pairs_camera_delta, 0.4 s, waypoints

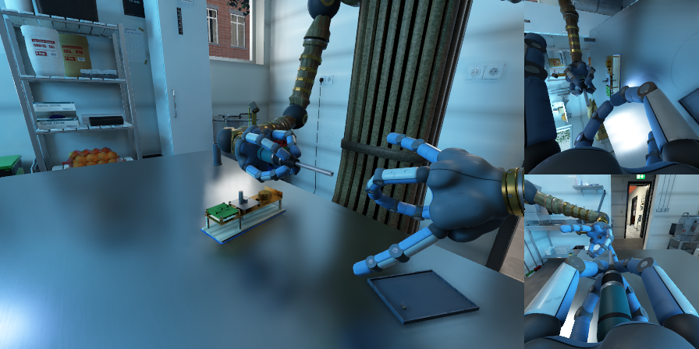R 61 -31 546, 58 27 -77, -59 79 -16, 24, tips 0 -21 178, 21 1 178, -2 23 178, -22 -1 177. L 209 41 448, -54 11 84, 75 52 41, 0, tips 0 9 163, 134 0 166, 0 -9 164, -134 0 167. Base. Camera 345, 1 -95 -32

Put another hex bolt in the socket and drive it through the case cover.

R: position x=+0 y=-1 z=+0 rotation rx=+0.1 ry=-0.1 rz=+0.1 grip=-15 thumb thumb_x=+3 thumb_y=+28 thumb_z=-19 index index_x=-40 index_y=-1 index_z=-30 middle middle_x=+1 middle_y=-39 middle_z=-29 ring ring_x=+37 ring_y=+3 ring_z=-27 | L: position x=-31 y=-18 z=-12 rotation rx=+22.2 ry=-2.4 rz=-12.0 thumb thumb_x=+0 thumb_y=-2 thumb_z=-2 index index_x=+0 index_y=+0 index_z=+0 middle middle_x=+0 middle_y=+3 middle_z=-2 ring ring_x=+0 ring_y=+0 ring_z=+0 | base forward=+0 left=+0 turn_left=+0.0
